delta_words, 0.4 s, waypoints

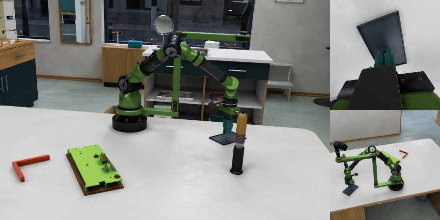R 307 575 1505, 1 100 -1, 48 -1 -88, 6. Camera 612, 1 31 95, 100 -4 0

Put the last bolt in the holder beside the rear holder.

R up 1 near 4 tipaway 1 cw 34 close 6
